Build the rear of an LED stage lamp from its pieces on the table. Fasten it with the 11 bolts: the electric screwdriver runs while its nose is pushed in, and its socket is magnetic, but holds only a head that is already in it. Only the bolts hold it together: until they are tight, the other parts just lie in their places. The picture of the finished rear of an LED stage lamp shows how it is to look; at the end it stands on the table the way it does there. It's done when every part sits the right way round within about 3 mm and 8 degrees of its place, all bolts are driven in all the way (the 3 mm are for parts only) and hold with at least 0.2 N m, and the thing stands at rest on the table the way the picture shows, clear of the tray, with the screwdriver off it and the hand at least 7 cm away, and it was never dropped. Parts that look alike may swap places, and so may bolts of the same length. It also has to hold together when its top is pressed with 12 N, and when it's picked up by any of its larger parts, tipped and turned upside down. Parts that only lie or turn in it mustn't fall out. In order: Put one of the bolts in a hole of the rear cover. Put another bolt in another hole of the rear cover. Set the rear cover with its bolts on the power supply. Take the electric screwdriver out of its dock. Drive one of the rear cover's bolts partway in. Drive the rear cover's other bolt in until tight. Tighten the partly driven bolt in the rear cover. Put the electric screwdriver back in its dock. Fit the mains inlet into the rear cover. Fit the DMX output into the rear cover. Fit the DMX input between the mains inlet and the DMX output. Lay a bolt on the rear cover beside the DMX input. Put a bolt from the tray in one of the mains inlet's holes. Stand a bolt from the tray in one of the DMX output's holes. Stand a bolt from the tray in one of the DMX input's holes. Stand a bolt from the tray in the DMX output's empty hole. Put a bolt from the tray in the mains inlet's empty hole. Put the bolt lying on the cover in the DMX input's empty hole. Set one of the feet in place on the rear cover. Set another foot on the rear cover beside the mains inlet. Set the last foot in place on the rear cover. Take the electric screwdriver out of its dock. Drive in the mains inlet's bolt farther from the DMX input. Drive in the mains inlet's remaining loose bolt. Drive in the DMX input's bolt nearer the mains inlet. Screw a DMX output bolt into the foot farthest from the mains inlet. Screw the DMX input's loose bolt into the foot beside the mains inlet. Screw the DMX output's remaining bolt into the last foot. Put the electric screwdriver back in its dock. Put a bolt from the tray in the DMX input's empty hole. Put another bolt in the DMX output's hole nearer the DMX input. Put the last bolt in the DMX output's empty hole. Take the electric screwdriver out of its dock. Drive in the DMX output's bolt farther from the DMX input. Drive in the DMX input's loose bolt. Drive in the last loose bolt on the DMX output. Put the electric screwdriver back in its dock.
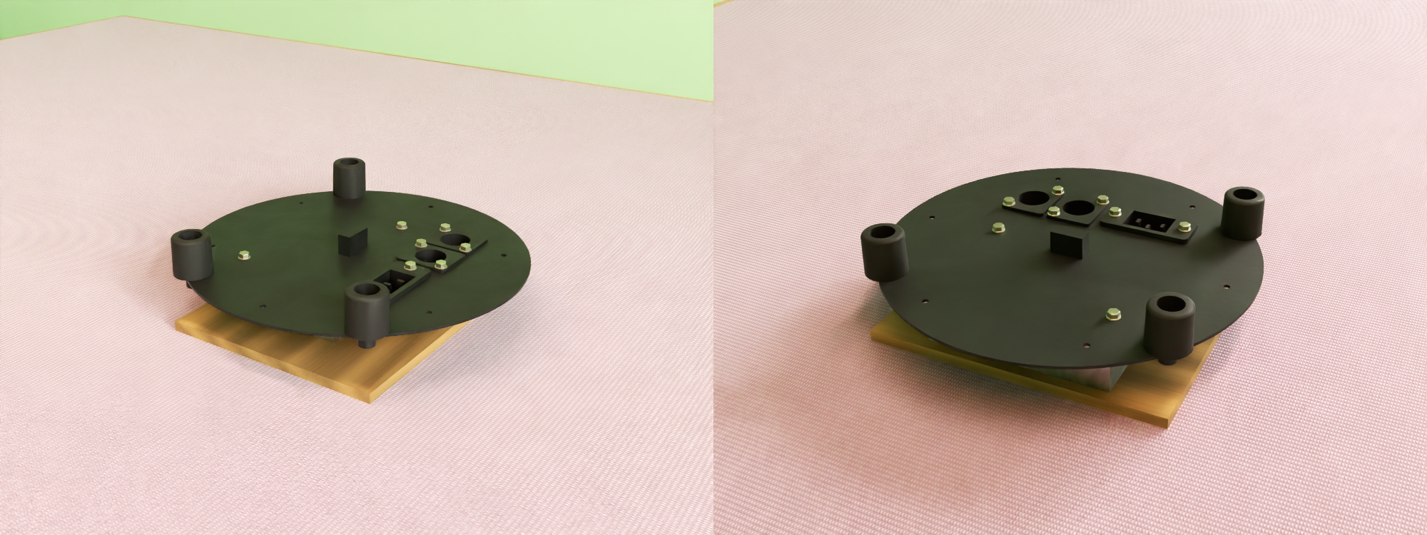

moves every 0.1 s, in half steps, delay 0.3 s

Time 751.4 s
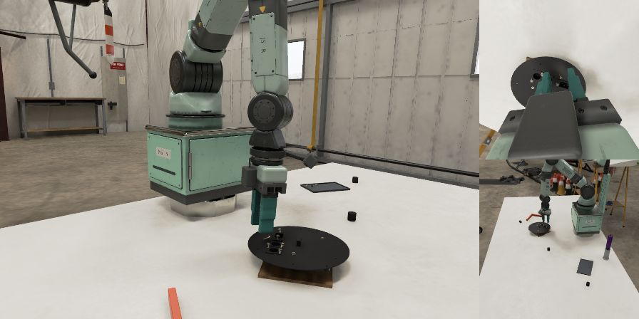C511 R514564414496600499471500596034e507425428

hold
hold
hold
hold
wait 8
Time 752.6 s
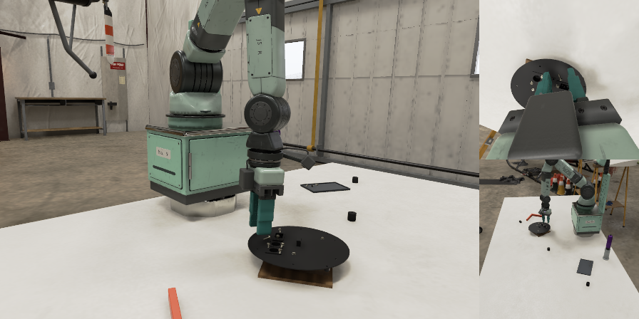C511 R514565414496600499471500596034e507426427

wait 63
R500500500500500500475
R500502500500502500500
R500506498500504500500
R500508498500504500500
R500510498500504500500
R500512498500506500500
R500512500500506500500
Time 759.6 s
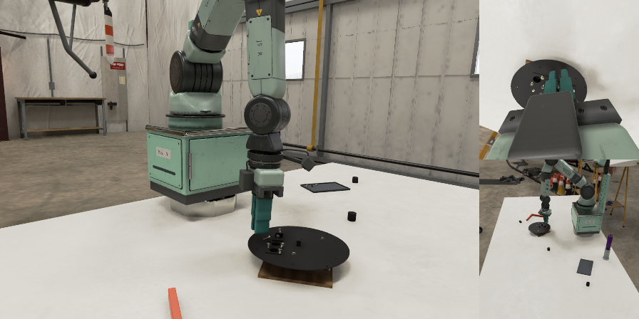C511 R514566414496600499473500596008e507427427

R500512500500504500500
R500510500500504500500
R500508500
R500508500
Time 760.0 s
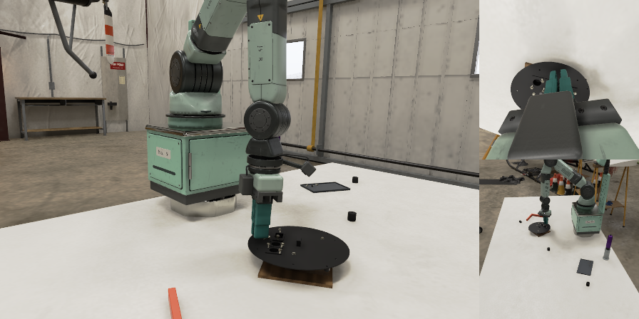C511 R514568414496600499477500597008e509429426

R500506500
R500504500
R500504500
R500500500
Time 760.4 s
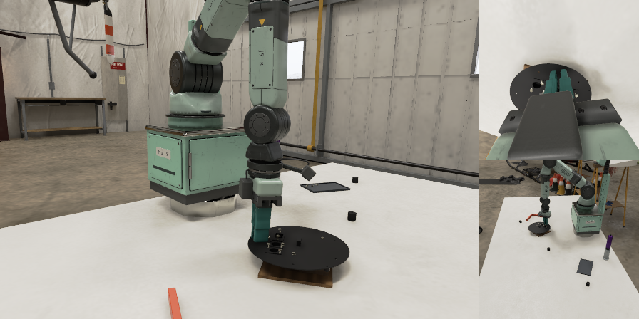C511 R514570414496600499478500598008e510430425

hold
hold
hold
hold
